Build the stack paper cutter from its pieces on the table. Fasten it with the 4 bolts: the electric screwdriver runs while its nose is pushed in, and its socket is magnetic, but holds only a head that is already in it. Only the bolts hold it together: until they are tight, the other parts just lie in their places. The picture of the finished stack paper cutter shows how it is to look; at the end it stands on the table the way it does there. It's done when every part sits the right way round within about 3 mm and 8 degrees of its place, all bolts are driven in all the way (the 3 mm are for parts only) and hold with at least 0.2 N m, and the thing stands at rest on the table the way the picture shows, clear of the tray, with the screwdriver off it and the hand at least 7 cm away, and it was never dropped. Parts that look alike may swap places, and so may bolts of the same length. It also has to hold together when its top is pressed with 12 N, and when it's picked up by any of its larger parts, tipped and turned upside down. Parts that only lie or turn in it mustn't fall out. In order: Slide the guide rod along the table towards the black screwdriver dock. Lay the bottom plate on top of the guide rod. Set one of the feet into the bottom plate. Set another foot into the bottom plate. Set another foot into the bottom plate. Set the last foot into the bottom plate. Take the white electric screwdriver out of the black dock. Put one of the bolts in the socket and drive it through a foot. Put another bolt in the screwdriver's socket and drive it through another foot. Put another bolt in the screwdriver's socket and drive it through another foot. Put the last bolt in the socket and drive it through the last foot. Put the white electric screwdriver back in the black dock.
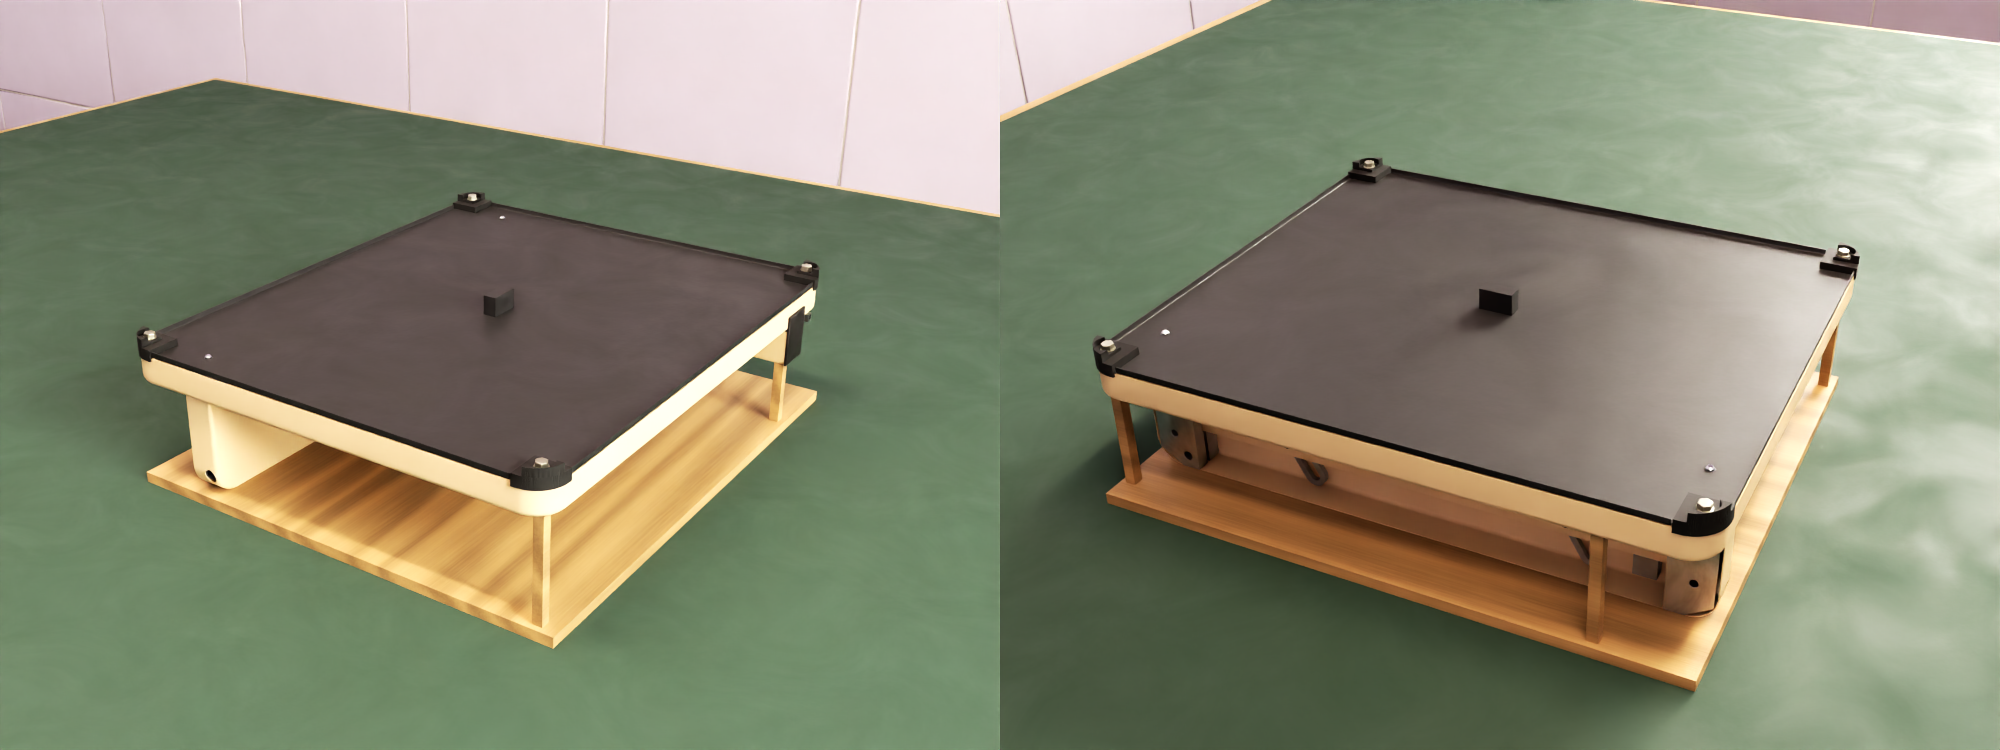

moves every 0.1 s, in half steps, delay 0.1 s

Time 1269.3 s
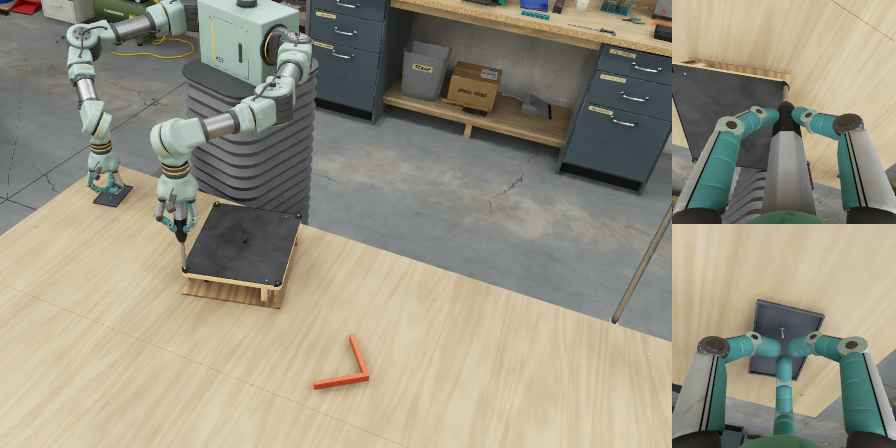C538 R346783638500600500412500547011t500487632i511507633m488507633e326687695 L426732538500600498415499448021t500518645i512492646m480487646e477672588

Lt502485492i475509484
Lt502485492
Lt502485492
L502496504t502485492i474509483
L502500504502500499500t502485492
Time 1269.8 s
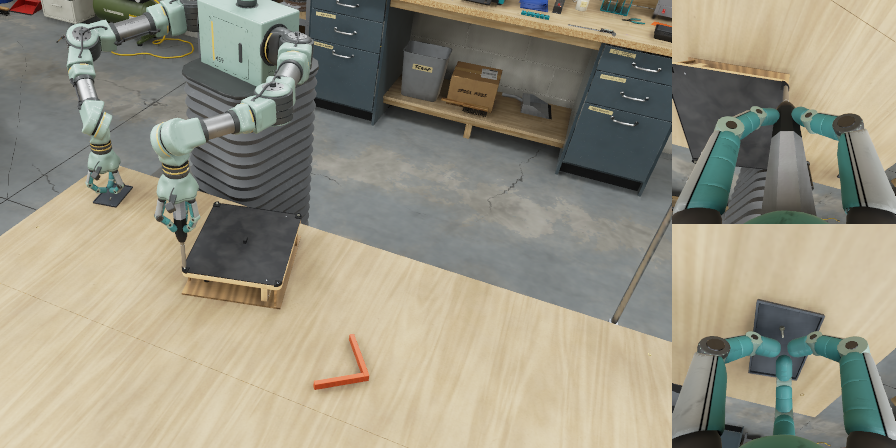C538 R346783638500600500412500547011t500487632i511507633m488507633e326687695 L425732538500600498415499448021t500518645i512492646m480487646e477672588

L502506504t502485492
L501512506t502485492i475509484
L501518506t502485492i475509485
L501522506t502485492
L502524504t502485492i476508485
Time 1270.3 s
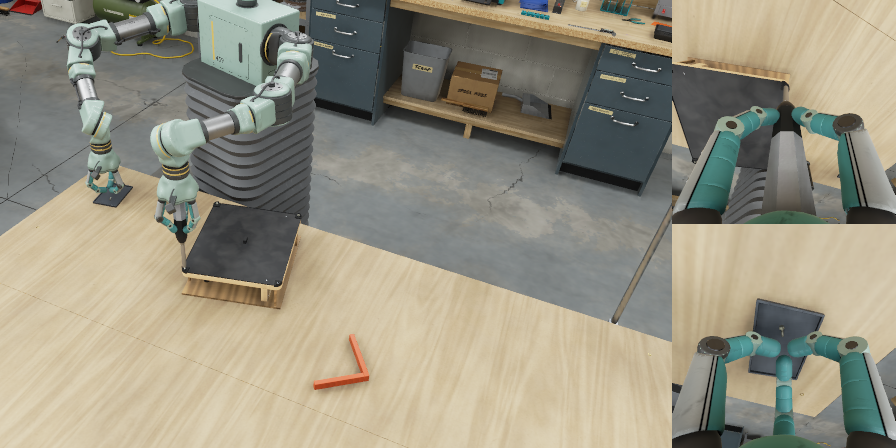C538 R346783638500600500412500547011t500487632i511507633m488507633e326687695 L425733538500600498415499448021t500518645i512493646m480487646e477673588

L502526504t502485492
L502532504t502485492
L502536504t500483491i477514483m524515486
L502538504501500497500
L503540503
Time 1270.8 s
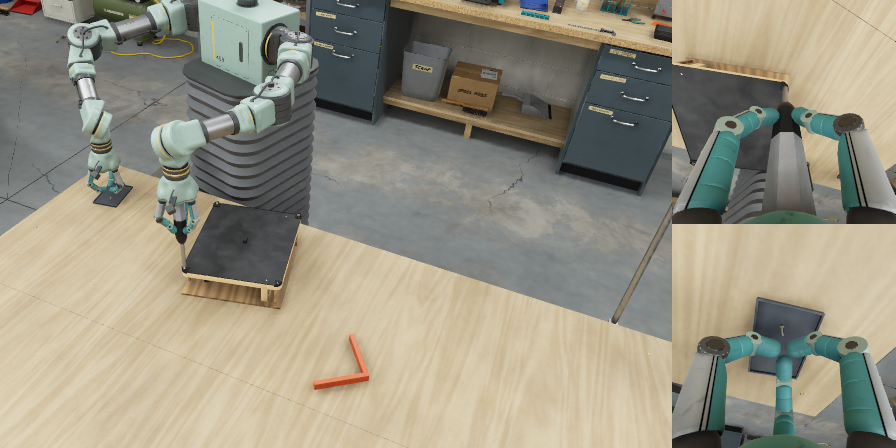C538 R346783638500600500412500547011t500487632i511507633m488507633e326688695 L425734538500600498415499447021t500518645i512493646m480487645e476673589

hold
L505542502
hold
hold
L505544502
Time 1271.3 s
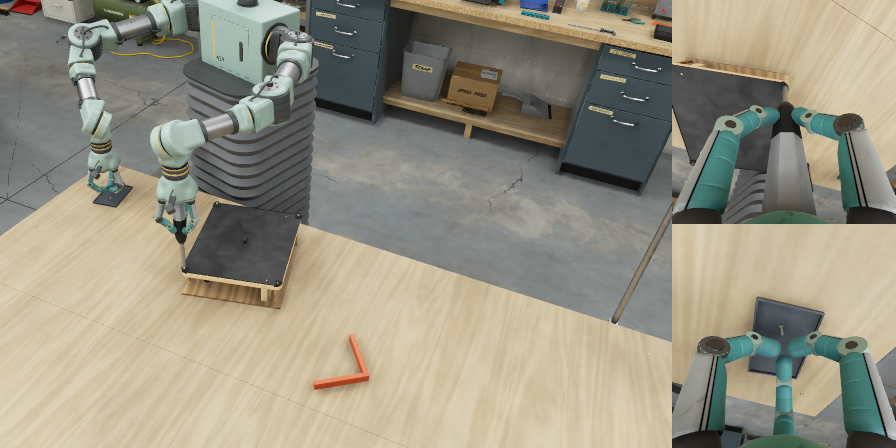C538 R346783638500600500412500547011t500487632i511507633m488507633e326688695 L425734538500600498415499447021t500518645i513493646m480487645e475673589

hold
hold
hold
hold
hold
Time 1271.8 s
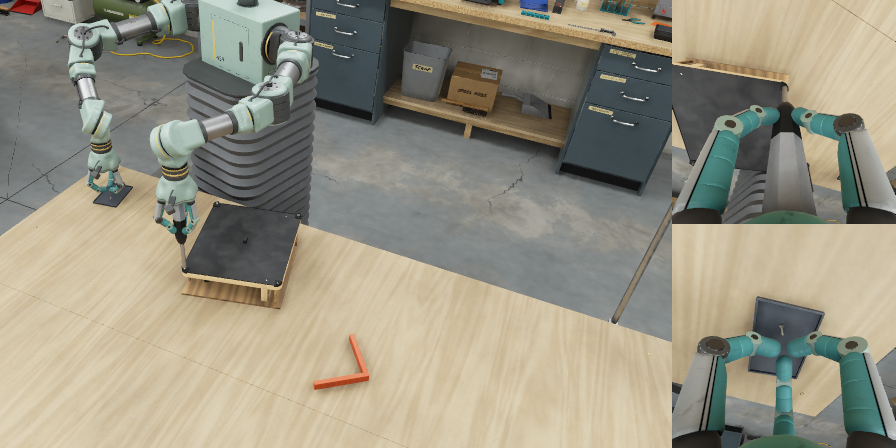C538 R346783638500600500412500547011t500487632i511507633m488507633e326688695 L425734538500600498415499447021t500518645i513493646m481487645e475673589

hold
hold
hold
L506544504
hold
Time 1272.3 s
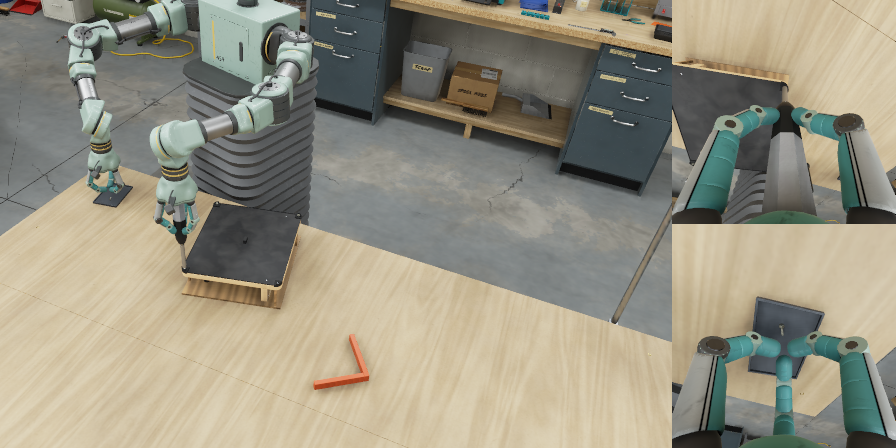C538 R346783638500600500412500547011t500487632i511507633m488507633e326688695 L425734538500600498415499447021t500518645i513493646m481487645e475674589

hold
L505542502
hold
L505542502
L505544502
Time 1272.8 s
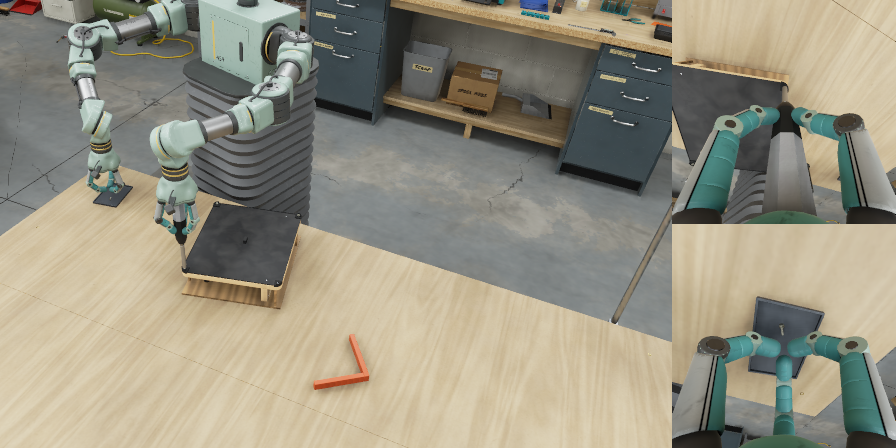C538 R346783638500600500412500547011t500487632i511507633m488507633e326688695 L425734538500600497415499447021t500518645i513493646m481487645e475674589

hold
hold
hold
hold
hold
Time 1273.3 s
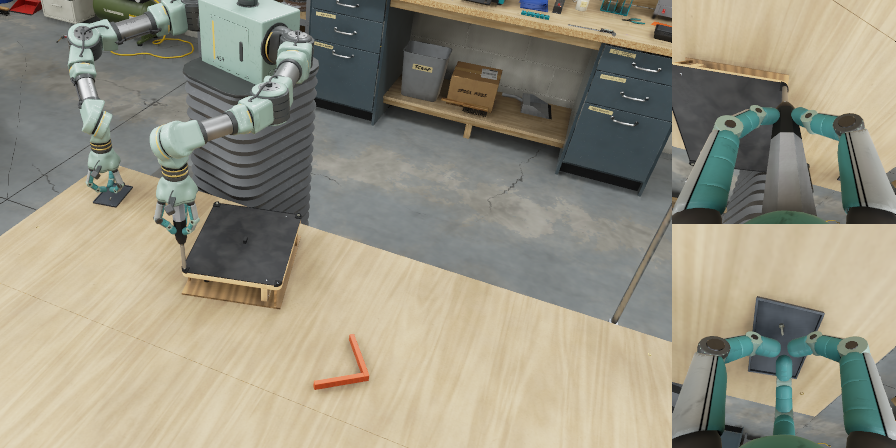C538 R346783638500600500412500547011t500487632i511507633m488507633e326688695 L425735538500600497415499447021t500518645i513493646m481487645e475674589

hold
hold
hold
L506544504
hold
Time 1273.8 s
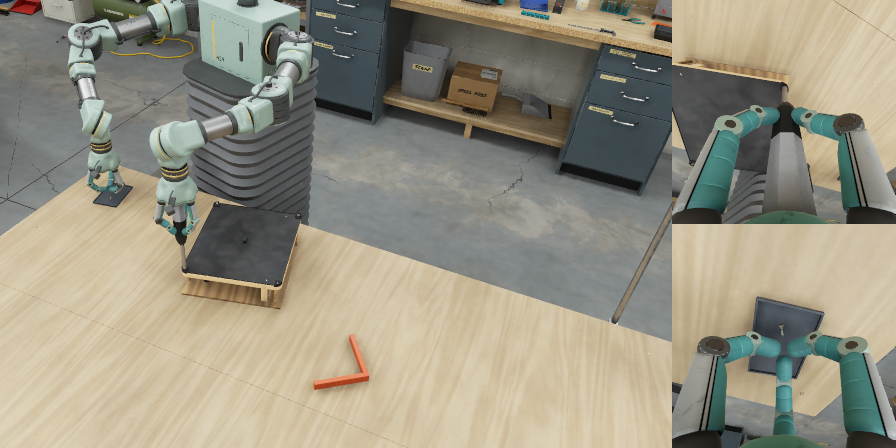C538 R346783638500600500412500547011t500487632i511507633m488507633e326688695 L425735538500600498415499447021t500518645i513493646m481487645e475674589

hold
hold
hold
hold
hold
